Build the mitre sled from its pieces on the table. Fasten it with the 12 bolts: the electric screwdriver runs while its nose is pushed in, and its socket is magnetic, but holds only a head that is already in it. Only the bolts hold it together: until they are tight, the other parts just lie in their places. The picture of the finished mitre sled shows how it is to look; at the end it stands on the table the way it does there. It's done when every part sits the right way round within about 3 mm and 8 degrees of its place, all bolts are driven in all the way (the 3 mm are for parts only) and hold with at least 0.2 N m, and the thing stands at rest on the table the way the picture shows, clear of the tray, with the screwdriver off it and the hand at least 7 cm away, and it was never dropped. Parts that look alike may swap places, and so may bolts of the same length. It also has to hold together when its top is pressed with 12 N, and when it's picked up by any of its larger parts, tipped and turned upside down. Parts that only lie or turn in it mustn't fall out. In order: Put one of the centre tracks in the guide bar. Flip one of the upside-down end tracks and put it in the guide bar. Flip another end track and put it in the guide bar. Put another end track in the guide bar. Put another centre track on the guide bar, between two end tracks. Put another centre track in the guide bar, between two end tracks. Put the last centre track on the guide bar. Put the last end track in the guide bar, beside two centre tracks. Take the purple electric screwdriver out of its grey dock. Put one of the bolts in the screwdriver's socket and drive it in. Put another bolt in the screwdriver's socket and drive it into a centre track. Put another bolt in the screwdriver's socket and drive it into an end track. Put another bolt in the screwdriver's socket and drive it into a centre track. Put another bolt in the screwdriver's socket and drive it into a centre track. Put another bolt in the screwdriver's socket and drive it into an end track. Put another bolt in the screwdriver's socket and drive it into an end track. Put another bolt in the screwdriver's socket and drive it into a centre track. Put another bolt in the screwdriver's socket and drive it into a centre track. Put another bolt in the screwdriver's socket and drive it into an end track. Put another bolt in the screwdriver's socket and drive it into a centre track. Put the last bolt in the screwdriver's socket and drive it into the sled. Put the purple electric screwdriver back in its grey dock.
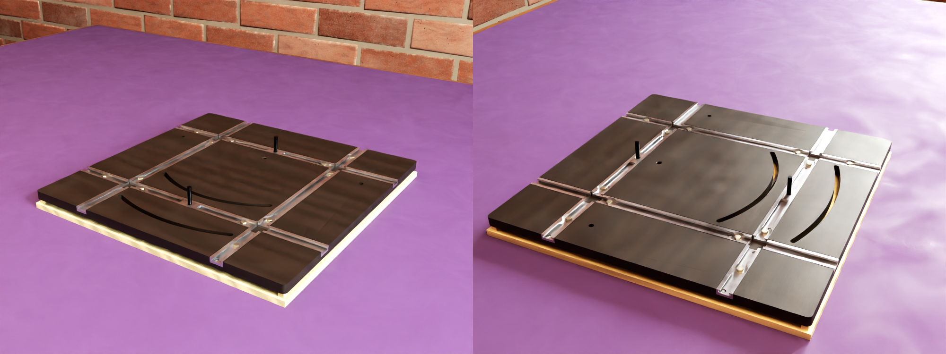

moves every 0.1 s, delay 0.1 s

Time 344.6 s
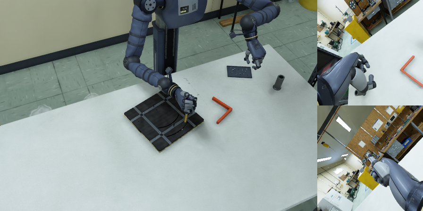C550 R548763477597491477476486404000t565595580i522540576m505534568r489532567l471545574e462793573 L616772544501600499450501586012t517473606i517433608m507457575r490460566l478461560e653746627

R523499504500496500500 L515500513500496500500 B483500500
R516498505500497500500 L509499512 B469500501
R506496507 L503496511 B460500500
R500495506 L499495508499499500500 B461500500
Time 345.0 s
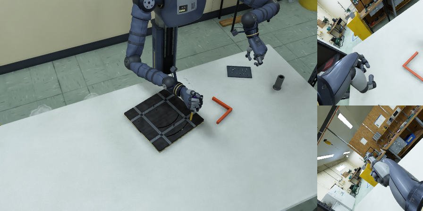C550 R553764486598491482480487403000t565595580i522540576m505534568r489532567l471545574e460793581 L617773556500600499446501584012t517473606i517433608m507457575r490460566l478461560e650746642

L499498502500499500500 B471500500
B487500502
R509504495501499501500 L507504496 B498500512
R521503498500496501500m500501495 L514503505501497500500 B502500530
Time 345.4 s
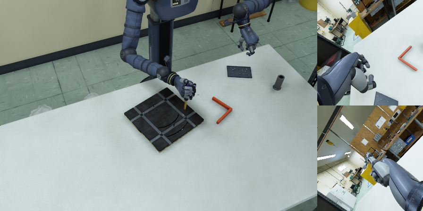C550 R548763497598491482481486403000t565595580i522540576m505534568r489532567l471545574e458793587 L612771567501600499445502583012t517473606i517433608m507457575r490460566l478461560e647746651

R534499507500494501500 L520501520500494500500 B501500547
R538496515499494501500 L521499529499494501500 B500500556
R531496515499495500500r500500496 L516499525499495501500 B500500556
R513499506 L507499510 B500500547
